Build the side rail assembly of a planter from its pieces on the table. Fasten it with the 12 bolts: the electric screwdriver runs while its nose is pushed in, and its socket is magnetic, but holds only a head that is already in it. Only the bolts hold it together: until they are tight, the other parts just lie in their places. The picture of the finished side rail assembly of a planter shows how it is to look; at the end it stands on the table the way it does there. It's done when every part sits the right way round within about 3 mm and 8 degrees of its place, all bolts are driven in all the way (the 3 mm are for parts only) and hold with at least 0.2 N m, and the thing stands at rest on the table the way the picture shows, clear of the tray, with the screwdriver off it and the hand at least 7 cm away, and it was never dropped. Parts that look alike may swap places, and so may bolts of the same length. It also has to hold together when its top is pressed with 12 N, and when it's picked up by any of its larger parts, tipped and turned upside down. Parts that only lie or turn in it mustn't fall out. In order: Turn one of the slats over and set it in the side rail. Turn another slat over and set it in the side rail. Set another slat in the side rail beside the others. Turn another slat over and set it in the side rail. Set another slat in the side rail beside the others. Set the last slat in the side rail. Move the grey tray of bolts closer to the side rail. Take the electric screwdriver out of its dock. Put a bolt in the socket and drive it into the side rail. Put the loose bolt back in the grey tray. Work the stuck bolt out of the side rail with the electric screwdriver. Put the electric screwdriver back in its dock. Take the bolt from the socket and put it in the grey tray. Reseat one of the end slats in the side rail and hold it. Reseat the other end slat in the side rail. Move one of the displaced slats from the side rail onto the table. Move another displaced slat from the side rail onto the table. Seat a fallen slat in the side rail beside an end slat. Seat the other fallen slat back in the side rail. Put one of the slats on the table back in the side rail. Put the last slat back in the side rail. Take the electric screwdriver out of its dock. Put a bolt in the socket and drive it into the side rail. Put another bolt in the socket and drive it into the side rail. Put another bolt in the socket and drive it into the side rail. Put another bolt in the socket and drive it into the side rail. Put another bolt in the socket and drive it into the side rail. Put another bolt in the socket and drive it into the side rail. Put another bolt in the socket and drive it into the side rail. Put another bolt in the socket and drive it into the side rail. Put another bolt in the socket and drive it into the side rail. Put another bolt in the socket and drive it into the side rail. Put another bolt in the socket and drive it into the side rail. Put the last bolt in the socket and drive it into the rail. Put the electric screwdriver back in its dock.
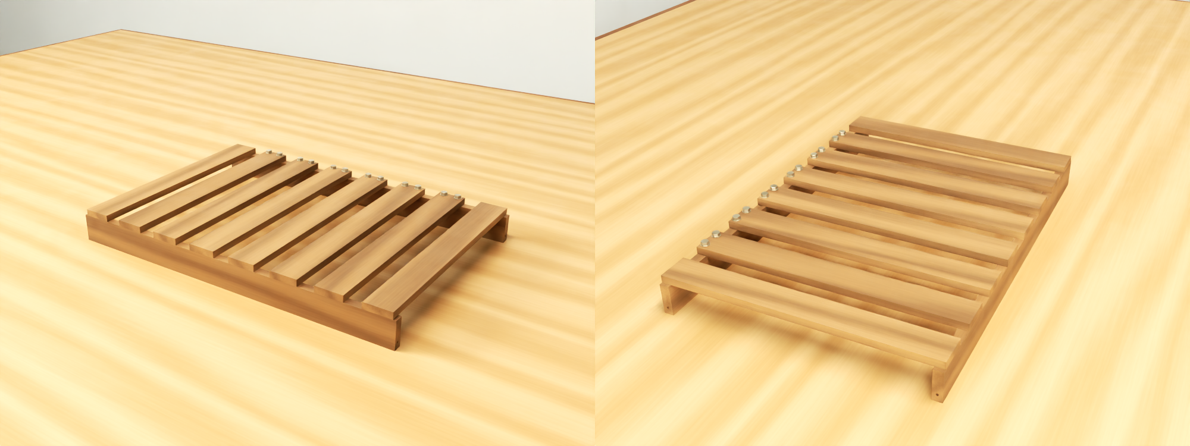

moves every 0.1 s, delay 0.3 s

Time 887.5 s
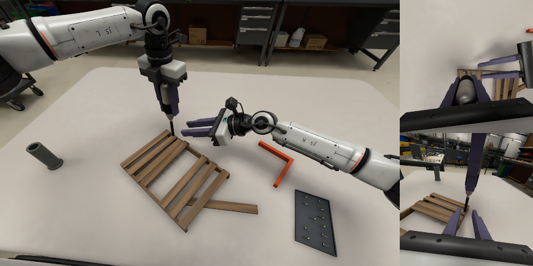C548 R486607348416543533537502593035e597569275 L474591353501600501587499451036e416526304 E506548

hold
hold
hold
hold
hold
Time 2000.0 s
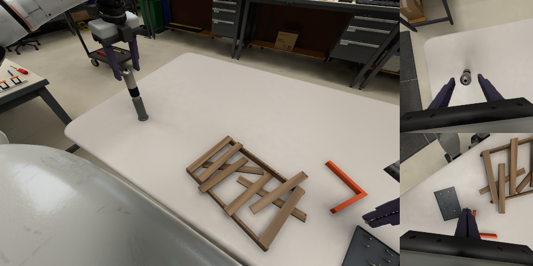C549 R602603274498600499470500595002e625513207 L440575387485598514557497582070e406528320 E532548

R534519482499506500500 L500493500
R532518484500505499500
R524515487500504499500 L500500500
R516510492e501510490 L500500500
R508504496
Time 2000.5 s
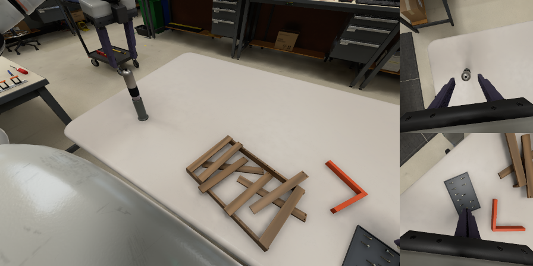C549 R621614264498600499480501598002e629525193 L441565387485598514557497582070e408524321 E532548

R503501498
R500500500500501500500
hold
R500500500500500500500
hold
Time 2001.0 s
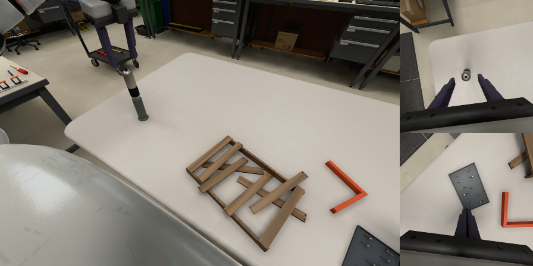C549 R628618260499600499483501599002e630529188 L441566387485598514557497582070e408524321 E532548

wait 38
E497500
E481500
E451500
E420500
E400500
E400500
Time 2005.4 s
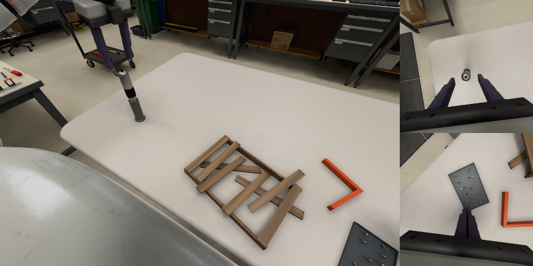C549 R627618263499600499481501598002e631529190 L437566386485598514555497583070e406524319 E530548

E421500
hold
hold
hold
hold
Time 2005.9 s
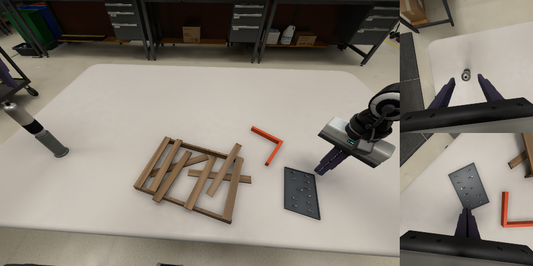C548 R594615312499600499440501580002e629525249 L370562340480598506514497599070e371520266 E502548

hold
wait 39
R498501499500504500500
R495501496500509500500
R490502492500516500500
R486503488500524500500
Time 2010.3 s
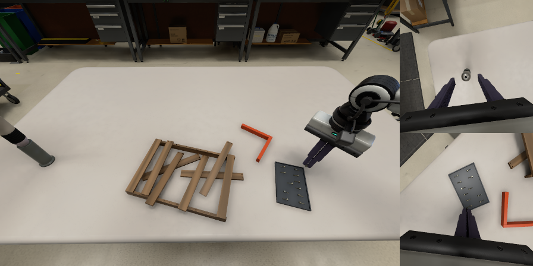C547 R586616321500600499435501576002e626526261 L361563330480598504505497600070e368521258 E500548

R483505485500530500500
R482505484500533501500
R482506483500534501500
R482507483500534500500e498498503
R485508485500530500500
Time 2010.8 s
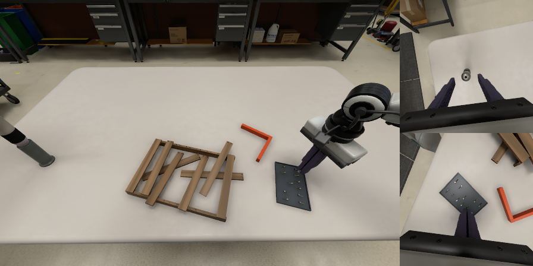C547 R580617315499600499471501596002e626527261 L361563330480598504505497600070e368521258 E500548

R488509489500523500500
R492511493500515501500
R496512497500507501500
R499511499e500508503
R500509501500501500500 Le499500499
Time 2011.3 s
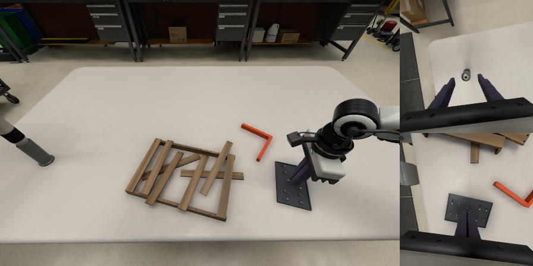C547 R572621306499600500524500597002e626527262 L361562330480598504505497600070e368521258 E500548

R500506501
R500504500
R500505499
hold
hold
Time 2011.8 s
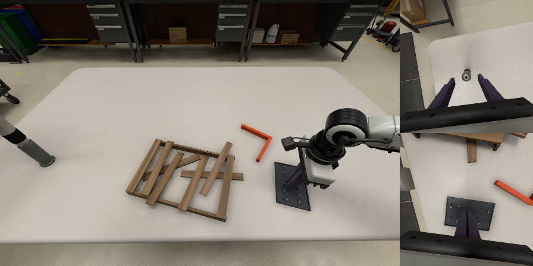C547 R571626307499600500528500596002e626531264 L361563331480598504505497600070e368522258 E500548

hold
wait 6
R500504499499500500515
R500504499499500500508
hold
R501505499
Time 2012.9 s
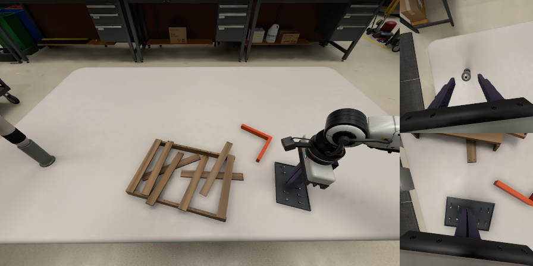C547 R571626307499600501528500596002e626531264 L361563331480598504505497600070e368522258 E500548

R501503498
R502500498
R502493499
R502487500
R503483500
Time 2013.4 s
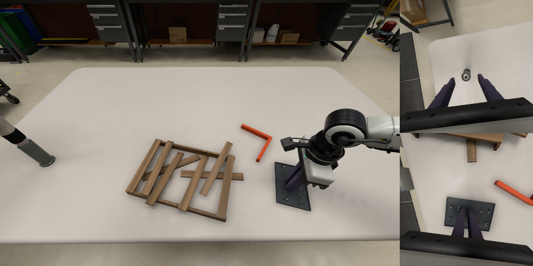C547 R571626306499600500528500596010e625531264 L361563331480598504505497600070e368522258 E500548

R503482499
R503485499
R502490500
R501495500
R500498500
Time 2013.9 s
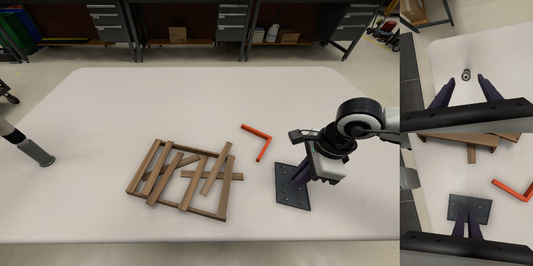C547 R573619306499600500528500596010e627530260 L361563330480598504505497600070e368522258 E500548

hold
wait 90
R500500500500500500521 L500500500500500500466
R500496500 L504502500500503500500
R499490500 L511505499499507499500
R495484500500497500500 L522509498497514499500
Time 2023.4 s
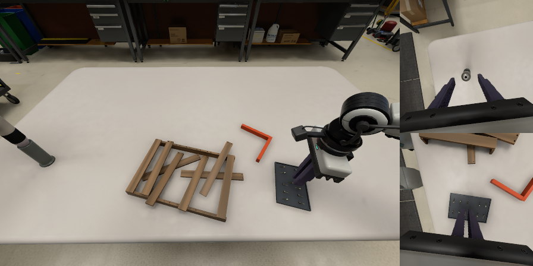C547 R573616306499600500528500596010e627529259 L361563330480598504505497600070e368522258 E500548

R488480501501492500500 L533514498495521498500
R476484503502485499500e488487518 L541517498495526497500
R463492505502477498500 L544519497494529497500
R453498506502472497500 L546521497494531497500
R449502506502469497500 L548521497495532496500
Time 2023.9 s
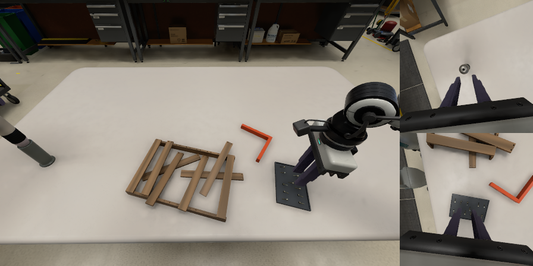C547 R571610306499600501523500597031e627527260 L370567330482598504526501597036e367523258 E500548

R448504506502468497500e459491542 L548521496495532496500e504501508
R447504506502468497500 L549521496496532496500
R447504508502467496500 L549520496496532496500
R447505508502467496500 L549520496496532496500
R449505506502470496500 L549520496497532495500
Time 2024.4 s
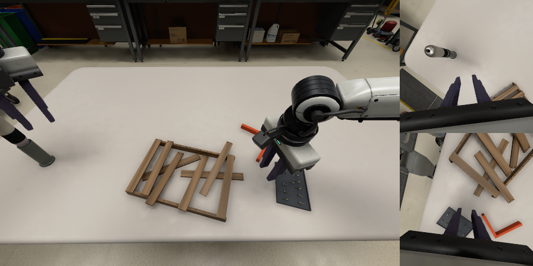C547 R549608309503600504476496597031e610521281 L393577328488599503571506570036e369525261 E500548

R453504504502472496500e452499519 L549521495498532495500e511502517
R463503503501478497500 L545519495498530496500
R475501502501486498500 L540516496499527496500
R487500501501493500500 L531512497499521497500
R496500501 L520508498500513498500
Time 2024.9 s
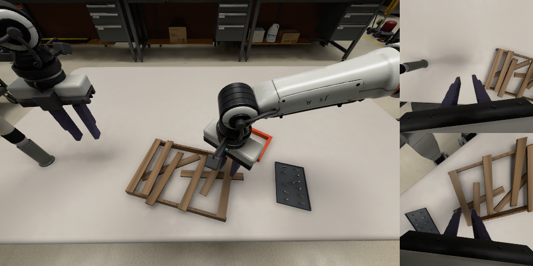C547 R517611314508599511422499562031e582520298 L423589324497600500600503509036e374526270 E500548

L510503499500507498500
R500500500500500500500 L503501500
R500500500
hold
hold
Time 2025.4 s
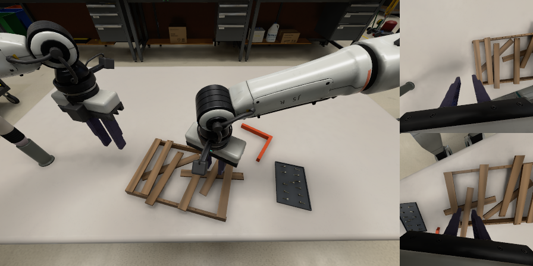C547 R510610315508599513414500551031e575520300 L437594323501600499597499476036e378527276 E500548

hold
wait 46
R500502500
R500505501
R500509502
R499514503
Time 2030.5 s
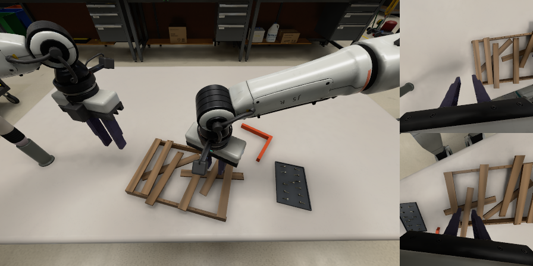C547 R510610315508599513414500551031e575520300 L437594323502600499597498475036e378527276 E500548

R499517503
R499516504
R500514503
R500511501
R500509501
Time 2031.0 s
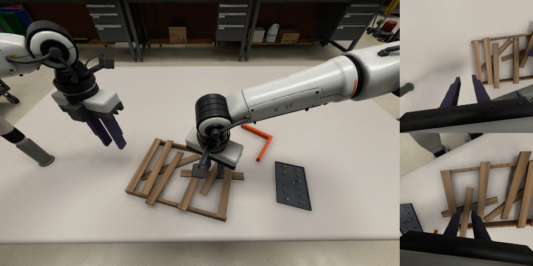C547 R509616316508599513414500551031e574523301 L437594323502600499597498475036e378527276 E500548

R500508501
R501506501
R501504501
R501502500499500500500
hold
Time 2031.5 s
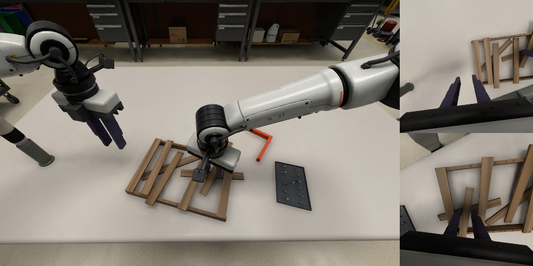C547 R509622317508599513414500551031e573527301 L437594323502600499597498475036e378527276 E500548

R500500500
hold
R500500500500500500469
hold
hold
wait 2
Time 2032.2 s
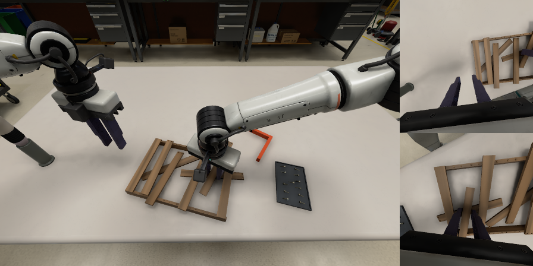C547 R510624317508599512414501551031e573528302 L437594323502600499597498475036e378527276 E500548

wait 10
R500499500
R499497500
R499492500
R499486500
R500480501
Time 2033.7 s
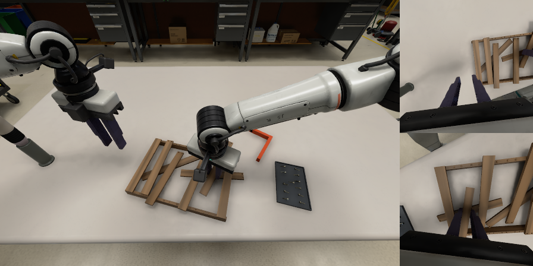C547 R510623317508599512414501551024e573528301 L437594323502600499597498475036e378527276 E500548

R502476502
R510477505499499500500e513485494
R518482509499497501500 L501500500
R528488513498497501500 L506502500
R537494515497496500500 L513506499
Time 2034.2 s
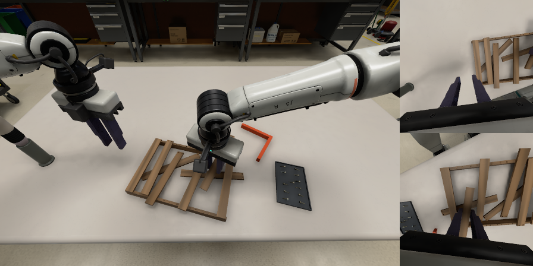C547 R510613318507599512414500551024e575523300 L437594323502600499597498475036e378527276 E500548

R541498517497495500500 L520512499
R542499518497495501500 L527516499
R543499518497496501500e530501484 L531518498e518501519
R543498518497496500500 L533518498
R541496518498495500500 L531517498
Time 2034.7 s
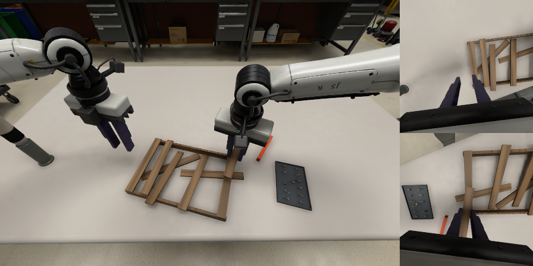C548 R526609323505600509410501544024e591521293 L442597320502600499597498475036e381528277 E500548

R541497517498495501500 L529517499
R541497517498495501500 L524513499
R541498517497496500500 L516509499
R540498517497496500500 L508505500
R537498516498496501500
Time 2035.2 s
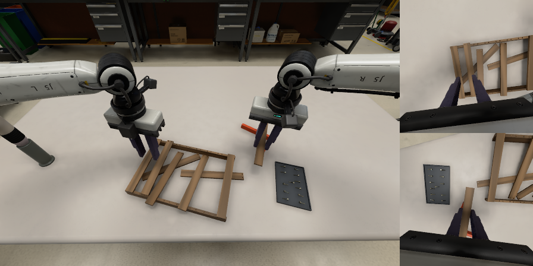C547 R551608335502600503406501535024e606523285 L460608321501600499597499475036e392531289 E500548

R530498512499496501500
R521499509
R511500505500499499500
R504500502
hold
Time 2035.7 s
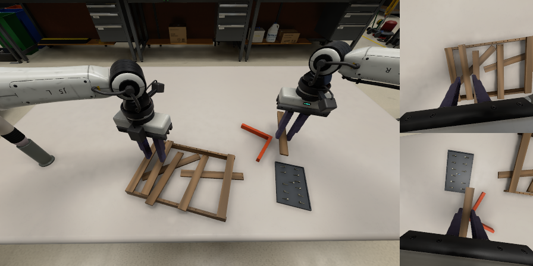C547 R570607343500600499404500528024e612526280 L463610321501600499597498475036e395532292 E500548

R500500500500500500500
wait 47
L500500500500500500503
L500503500
L500507500
L500512500500500501497
L500516501
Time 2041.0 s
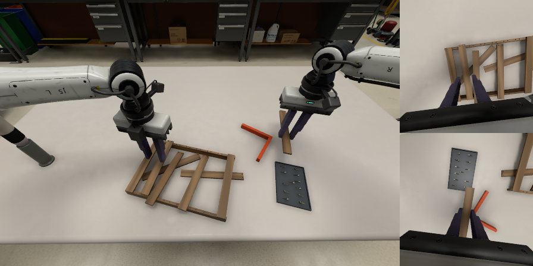C547 R572607344500600499404501528024e612526280 L463610321502600499597498475036e395532291 E500548

L501516501
L501514501
L500511500
L500509500
L500508500
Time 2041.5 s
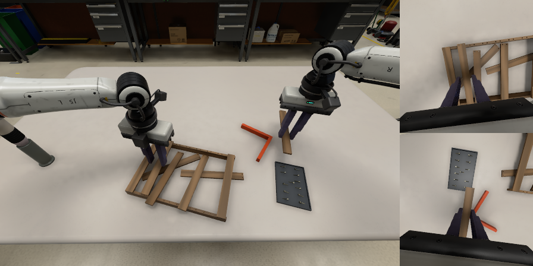C547 R572607344500600499404501527024e612526280 L464617322501600499597499475034e396535292 E500548

L499505500
L499502500
L500501500
L500500500500499500466
L500500500
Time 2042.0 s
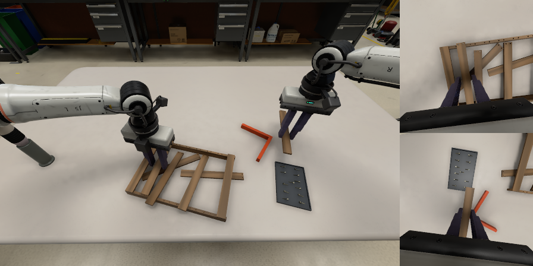C547 R572607344500600499404501527024e612526280 L463621322501600499597499475034e397538292 E500548

hold
hold
hold
hold
hold
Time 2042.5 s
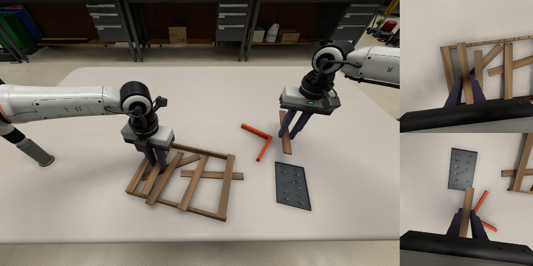C547 R572607344500600499404501528024e612526280 L463621322501600499597499475024e396538292 E500548

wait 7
L500498500
L500495500
L499490500501501503500
L498487499502501507500
L497486499503501509500
L496486499503501510500
L496490500502501509500
L497494500501500506500
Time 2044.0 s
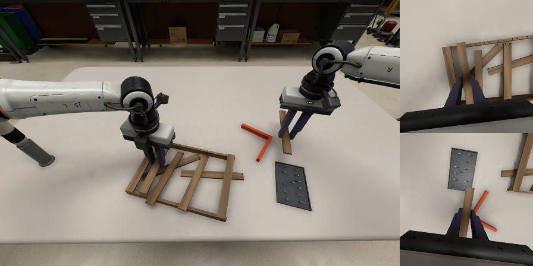C547 R572607344500600499404501528024e612526280 L463617321496600501597504475024e398535293 E500548

L498497500501500503500
hold
hold
hold
hold
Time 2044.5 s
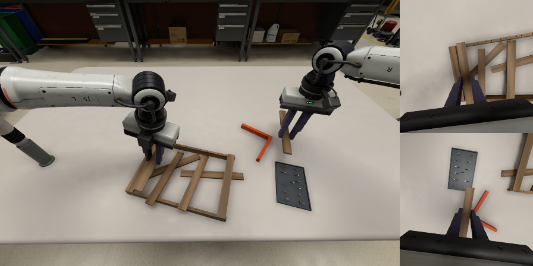C547 R572607344500600499404501527024e612526280 L461613321483598505595518474024e403531296 E500548

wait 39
L500502500
L501505500
L501509500
L500514500
L500516499
L501513500e503503501
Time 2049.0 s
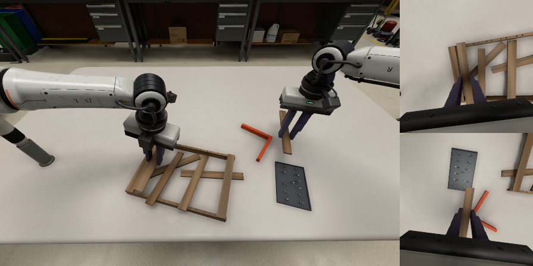C547 R572607344500600499404501528024e612526280 L461614321483598505595518474024e403532296 E500548

Re499496500 L500509500
L500505500e500502500
hold
L499502499
hold
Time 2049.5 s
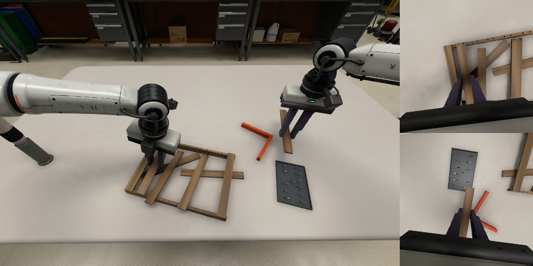C549 R572606342500600499404501527024e612525279 L461620319483598505595518474024e405533294 E500548

hold
hold
L500501500
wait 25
L500500500
L500499500499500500514
L500499500500500500509
hold
hold
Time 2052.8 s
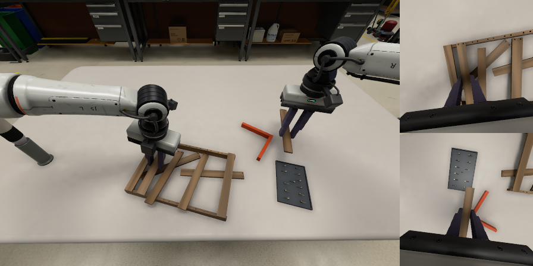C548 R572606342500600499404501527024e612525279 L461620319483598505595518474024e404534294 E500548

hold
hold
hold
L500497500
L500493500
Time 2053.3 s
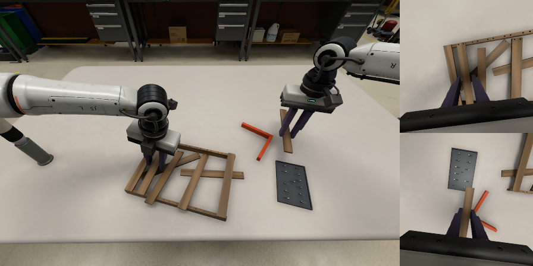C548 R572606342500600499404501527024e612525279 L461620319483598505595518474033e404534294 E500548

L501486499499500500500
L503480498498500499500
L508478495496502497500
L514481492493503495500
L518489491490504493500
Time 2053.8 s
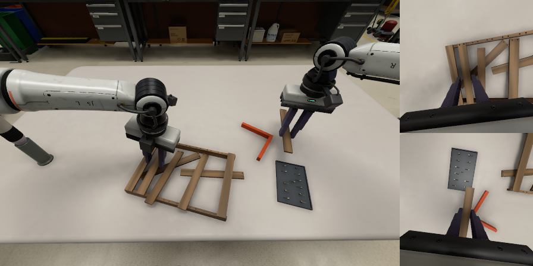C548 R572606342500600499404501527024e612525279 L462615319483598504595517474033e404532294 E500548

L519496491490504492500
L515500492492503494500
L510501494495503496500
L505501496
L501501499499500499500
